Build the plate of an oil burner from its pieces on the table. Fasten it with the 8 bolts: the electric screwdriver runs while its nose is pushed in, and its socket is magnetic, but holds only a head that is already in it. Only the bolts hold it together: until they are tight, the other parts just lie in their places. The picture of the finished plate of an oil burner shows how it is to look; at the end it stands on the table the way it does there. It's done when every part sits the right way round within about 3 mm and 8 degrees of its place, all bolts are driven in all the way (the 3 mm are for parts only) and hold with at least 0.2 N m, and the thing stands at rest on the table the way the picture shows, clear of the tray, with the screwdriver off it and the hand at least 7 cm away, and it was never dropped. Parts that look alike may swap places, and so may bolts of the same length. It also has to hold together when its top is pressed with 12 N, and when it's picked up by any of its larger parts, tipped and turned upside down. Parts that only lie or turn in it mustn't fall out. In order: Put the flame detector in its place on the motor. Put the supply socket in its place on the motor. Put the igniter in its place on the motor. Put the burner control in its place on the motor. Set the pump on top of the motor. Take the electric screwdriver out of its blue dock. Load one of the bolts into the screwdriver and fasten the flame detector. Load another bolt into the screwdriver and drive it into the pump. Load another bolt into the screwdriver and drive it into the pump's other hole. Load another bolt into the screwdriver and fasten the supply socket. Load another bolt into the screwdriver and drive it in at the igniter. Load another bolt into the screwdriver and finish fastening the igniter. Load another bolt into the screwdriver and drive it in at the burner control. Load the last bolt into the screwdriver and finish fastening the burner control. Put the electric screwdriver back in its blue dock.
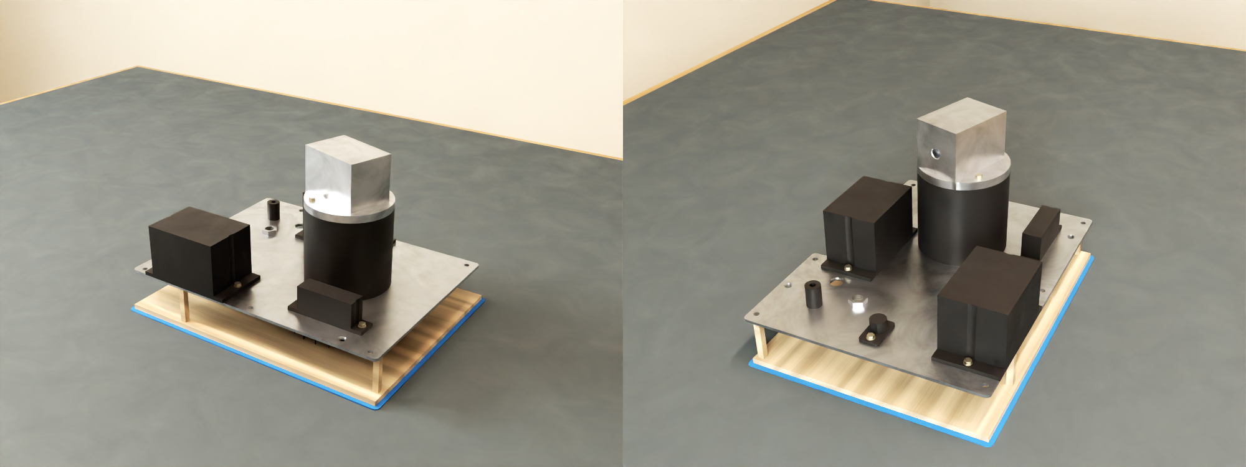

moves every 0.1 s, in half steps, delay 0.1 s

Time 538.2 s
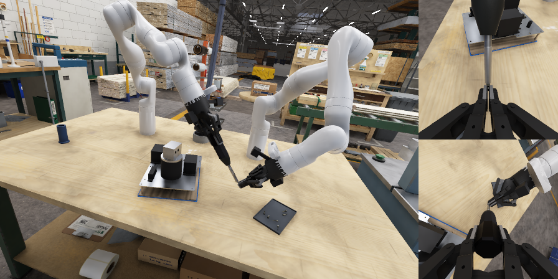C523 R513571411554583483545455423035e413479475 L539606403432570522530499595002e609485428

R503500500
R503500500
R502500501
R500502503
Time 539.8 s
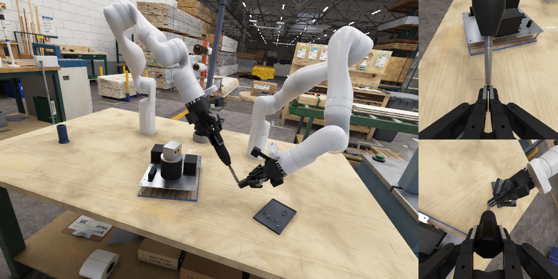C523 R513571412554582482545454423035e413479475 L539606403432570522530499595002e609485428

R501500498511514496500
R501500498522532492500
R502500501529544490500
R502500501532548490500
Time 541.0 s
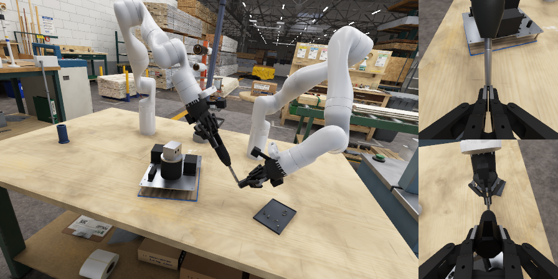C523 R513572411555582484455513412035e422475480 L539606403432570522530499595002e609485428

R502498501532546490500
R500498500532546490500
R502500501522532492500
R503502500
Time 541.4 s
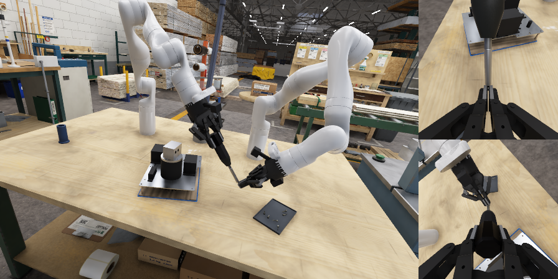C523 R512572411555582484432533435035e425473482 L539606403432570522530499595001e609485428

hold
R503500500500500500500
hold
R500500500
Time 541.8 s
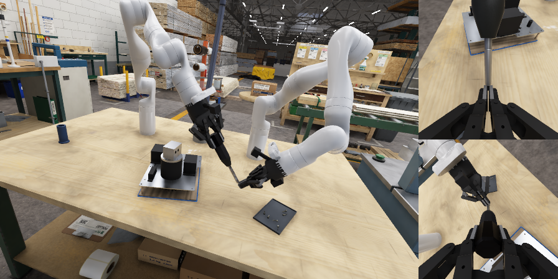C523 R513572411555582484431533435035e425473482 L539606403432570522530499595001e609485428

R499498502
hold
hold
hold
R501500498
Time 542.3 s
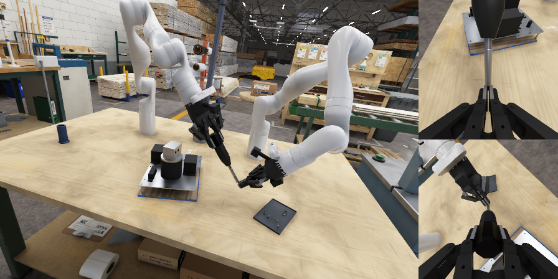C523 R513572411555582484431533435035e425473482 L539606403432570522530499595001e609485428

hold
hold
hold
hold
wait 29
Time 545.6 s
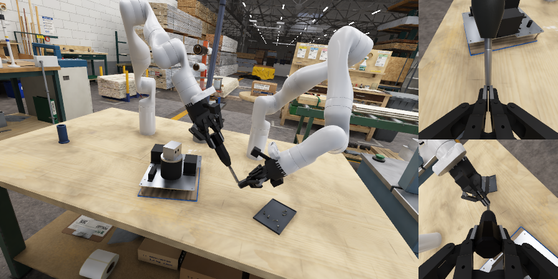C523 R513572411555582484431533435035e425473482 L539606403432570522530499595001e609485428

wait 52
L500500500500500500514
L500500500500500500503
hold
R496490502 L507494498
R487478503 L515486494
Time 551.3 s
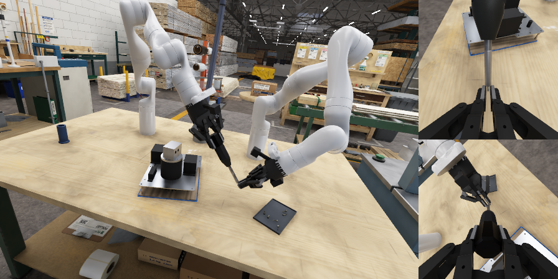C523 R513572411555582484431533435034e425473482 L539606403432570522530499595008e609485428

R479462504503504500500 L526480490504496498500
R477450507507508503500 L529480490509490495500e487482513
R474438510512514507500 L526484487513482490500
R473432511515520510500 L517492488518478487500
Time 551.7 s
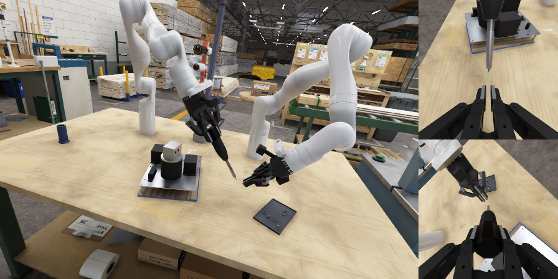C523 R508564413552584486428535440034e425469488 L544602401433571521524494597008e607482431

R472430509517524511500 L513498490521474484500
R474430510517526511500 L510502490522472482500
R474432510517526511500 L509504492519472482500
R474434510517526514500 L509506492519472482500
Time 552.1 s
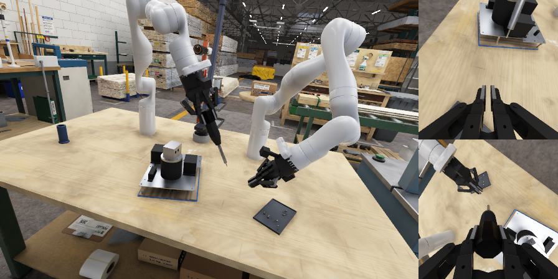C523 R502549415543590488416535458034e429465494 L547602399438576520503477597008e601478432

R471438510517528514500 L509504492519472482500
R467440512516530513500 L506502492518472484500
R459450513514530514500 L508504491518472484500
R455458515513530516500 L509506492518472484500
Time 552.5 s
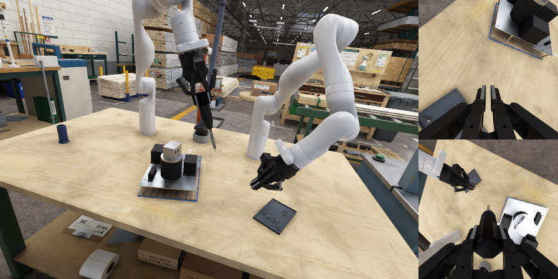C523 R495536418531595492406530481034e434465495 L549603397443580519479464591008e594476432

R449472518513530516500 L509506492515470484500
R443482523513530516500 L508504491515470484500
R436496525513530516500 L506504492515470484500
R433508526510530516500 L508504491515468484500
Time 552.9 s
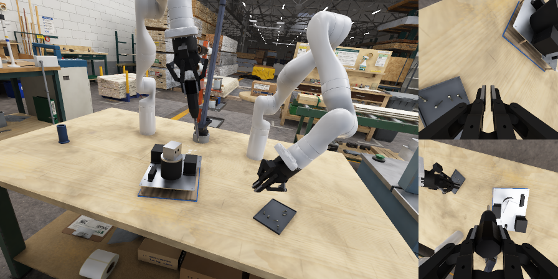C523 R483531422519598496402519506034e434464497 L551604395448584517455457578008e588475432

R436520525509530515500 L509506492515468484500
R443528523509528515500 L509504492514468486500
R451534517506524515500 L508502491514468486500
R462538515506520512500 L509504492513468484500
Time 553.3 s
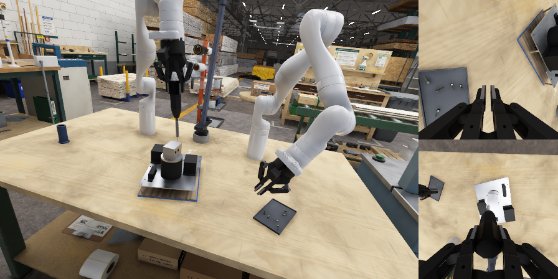C523 R470536428507600499404507528034e434462501 L553605393454588515433455559008e582474433

R476540511504514508500 L508506491513468484500
R485548506505510507500 L509504492511468486500
R494548501 L506504492511468486500
R501518498 L509504492511466486500
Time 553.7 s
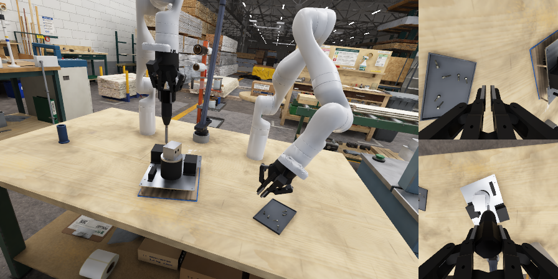C523 R466546430502600502407501537034e434462501 L555606392460591513417458536008e576473433

R501506498497500500500 L509504492511466486500
L509504492510466485500
R500498500 L506504492508466486500
L509504492508466486500
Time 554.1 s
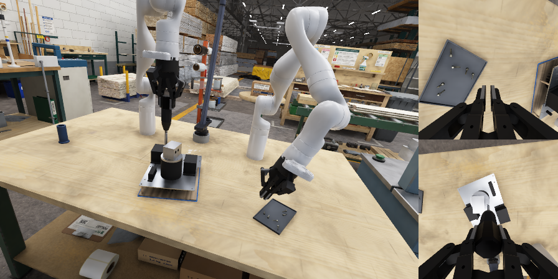C523 R466548429501600501407501537034e434462502 L557607390466594511407465510008e570473433

L509506492508466486500
L506504492507466488500
L509504492506464487500e462504503
L509504492506464487500
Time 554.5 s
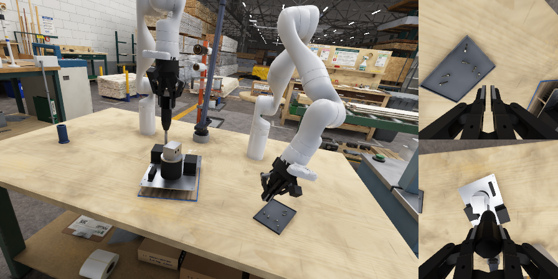C523 R466548429501600501407501537034e434462502 L559608388473596508405474482008e563473434

L506506492506466487500
L509506492504466488500
L506504492504464488500
L509504492504464488500
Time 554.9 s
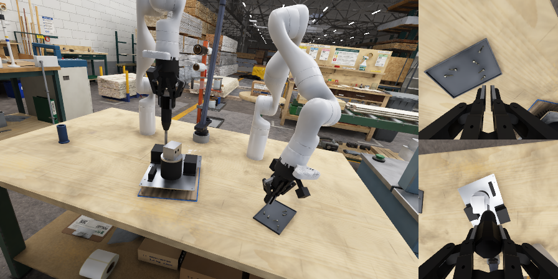C523 R466548429501600501407501537034e434462502 L561609386479598506411484457008e556474434

L508504491502464488500
L510504490502464488500
L508506493503464490500
L509504492502464488500
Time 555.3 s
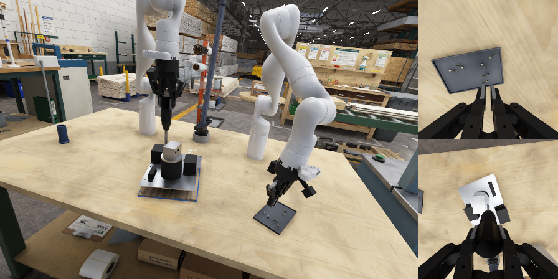C523 R466548429501600501407501537034e434462502 L563610385486599503426492433008e550476434

L508504491502464488500
L508506491500464490500
L508508493499466489500
L507510495498468490500
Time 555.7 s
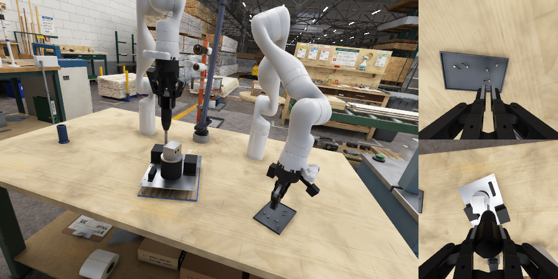C523 R466548429501600501407501537034e434462502 L565611383493600501447497415008e543478435

L505514494498474493500
L507518495499480494500
L501520498501488496500
L501518498
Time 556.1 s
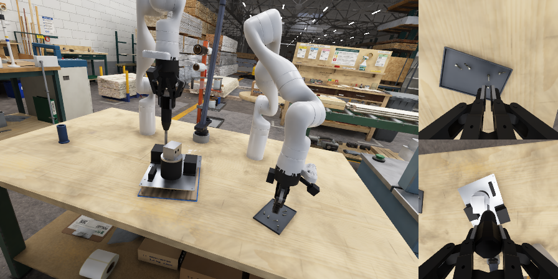C523 R466548429501600501407501537034e434462502 L566614382498600500463499407008e538482433

L501512498
L500506500
hold
hold
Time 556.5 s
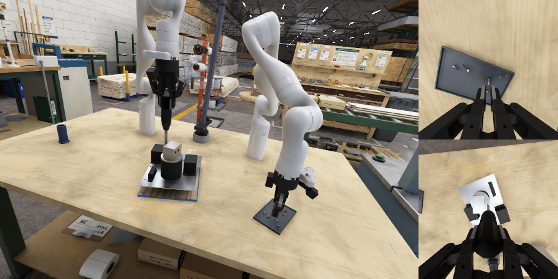C523 R466548429501600501407501537034e434462502 L566617382499600500464499407008e538483432

hold
hold
hold
hold
hold
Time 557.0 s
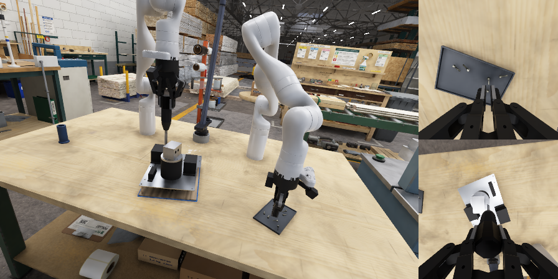C523 R466548429501600501407501537034e434462502 L566616382499600500463499407008e538483432

hold
hold
hold
hold
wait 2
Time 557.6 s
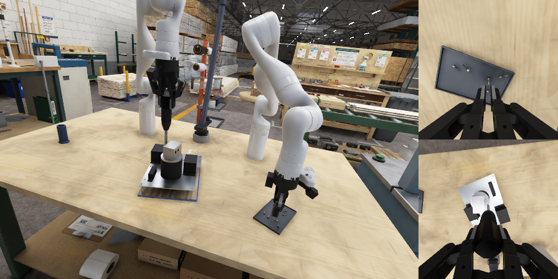C523 R466548429501600501407501537034e434462502 L566616382499600500463499407008e538483432

hold
hold
hold
hold
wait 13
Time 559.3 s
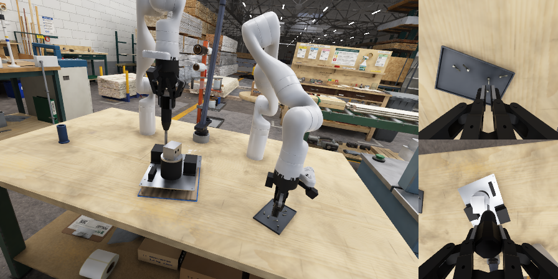C523 R466548429501600501407501537034e434462502 L566616382499600500463499407008e538483432

hold
hold
hold
hold
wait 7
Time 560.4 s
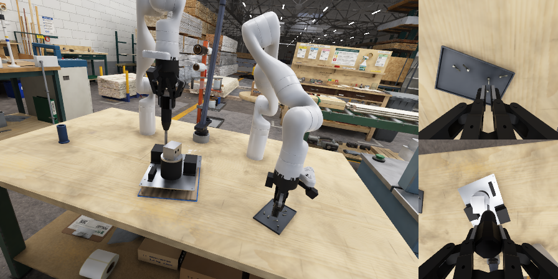C523 R466548429501600501407501537034e434462502 L566616382499600500463499407008e538483432

hold
hold
hold
hold
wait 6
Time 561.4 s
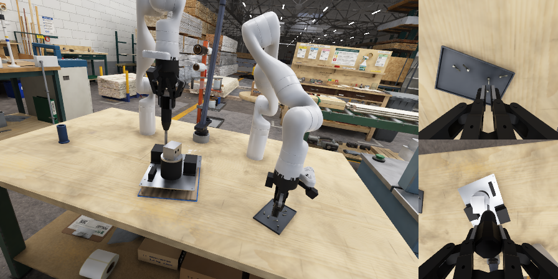C523 R466548429501600501407501537034e434462502 L566616382499600500463499407008e538483432

hold
hold
hold
hold
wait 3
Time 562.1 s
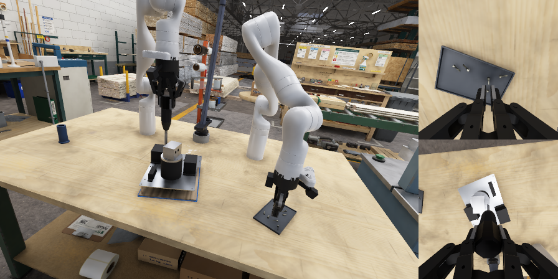C523 R466548429501600501407501537034e434462502 L566616382499600500463499407008e538483432

hold
hold
hold
hold
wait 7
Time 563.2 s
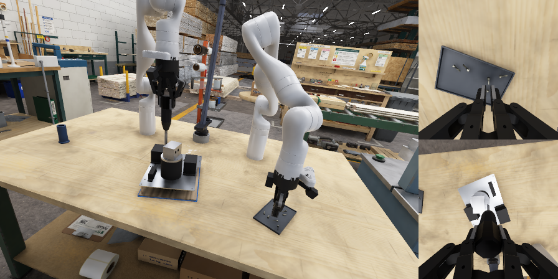C523 R466548429501600501407501537034e434462502 L566616382499600500463499407008e538483432

hold
hold
hold
hold
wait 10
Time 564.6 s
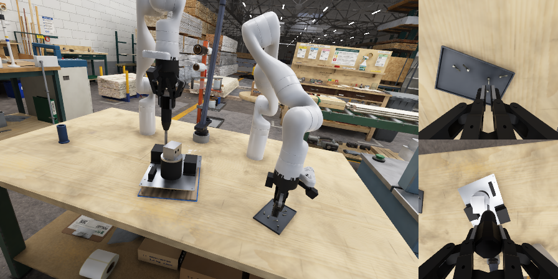C523 R466548429501600501407501537034e434462502 L566616382499600500463499407008e538483432

hold
hold
hold
hold
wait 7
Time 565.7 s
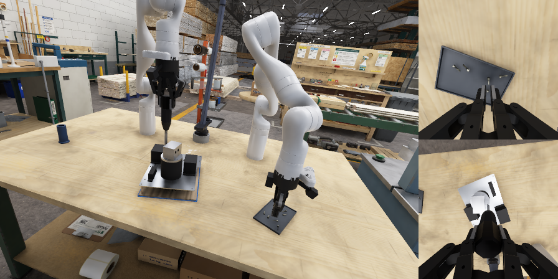C523 R466548429501600501407501537034e434462502 L566616382499600500463499407008e538483432

hold
hold
hold
hold
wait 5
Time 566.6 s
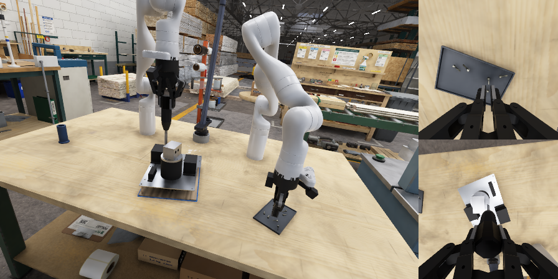C523 R466548429501600501407501537034e434462502 L566616382499600500463499407008e538483432

hold
hold
hold
hold
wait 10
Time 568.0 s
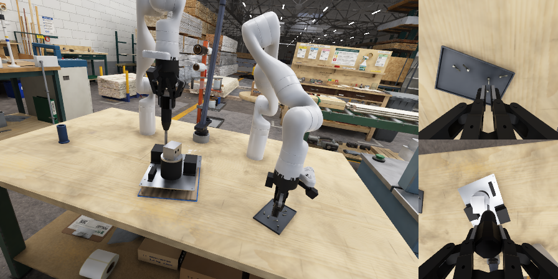C523 R466548429501600501407501537034e434462502 L566616382499600500463499407008e538483432

hold
hold
hold
hold
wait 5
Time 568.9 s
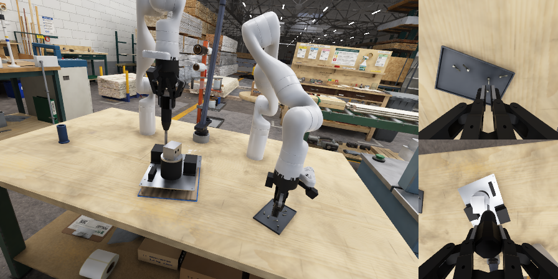C523 R466548429501600501407501537034e434462502 L566616382499600500463499407008e538483432

hold
hold
hold
hold
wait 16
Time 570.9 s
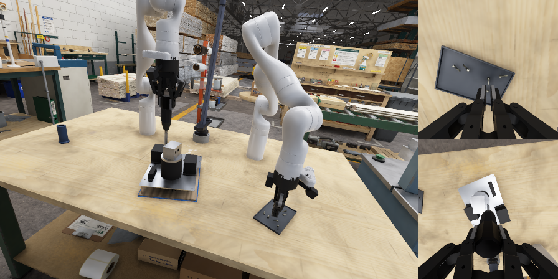C523 R466548429501600501407501537034e434462502 L566616382499600500463499407008e538483432

hold
hold
hold
hold
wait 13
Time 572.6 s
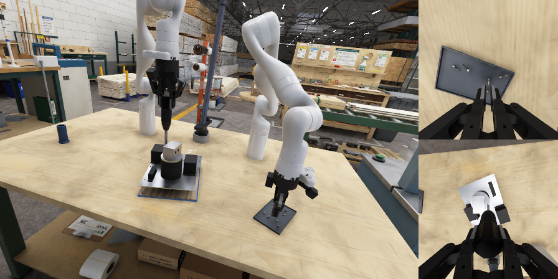C523 R466548429501600501407501537034e434462502 L566616382499600500463499407008e538483432

hold
hold
hold
hold
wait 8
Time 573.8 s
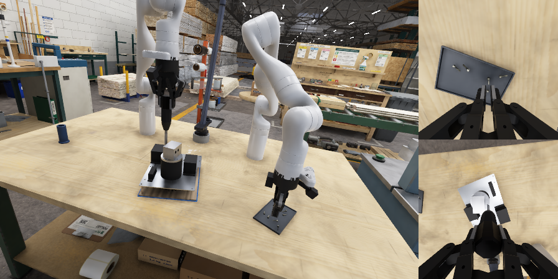C523 R466548429501600501407501537034e434462502 L566616382499600500463499407008e538483432

hold
hold
hold
hold
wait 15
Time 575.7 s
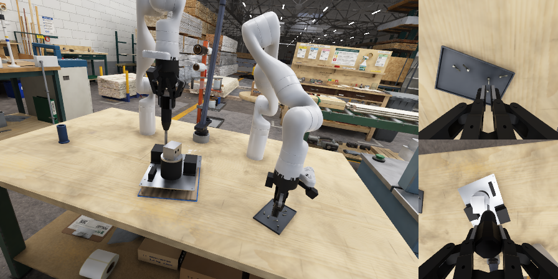C523 R466548429501600501407501537034e434462502 L566616382499600500463499407008e538483432

hold
hold
hold
hold
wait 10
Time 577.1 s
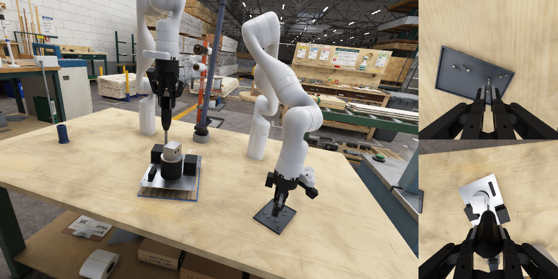C523 R466548429501600501407501537034e434462502 L566616382499600500463499407008e538483432

hold
hold
hold
hold
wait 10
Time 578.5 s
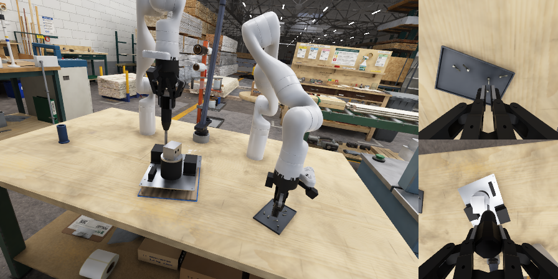C523 R466548429501600501407501537034e434462502 L566616382499600500463499407008e538483432

hold
hold
hold
hold
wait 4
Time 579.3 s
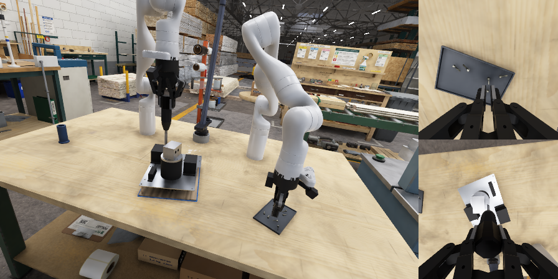C523 R466548429501600501407501537034e434462502 L566616382499600500463499407008e538483432

hold
hold
hold
hold
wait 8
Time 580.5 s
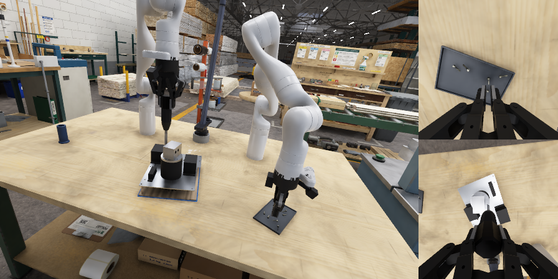C523 R466548429501600501407501537034e434462502 L566616382499600500463499407008e538483432

hold
hold
hold
hold
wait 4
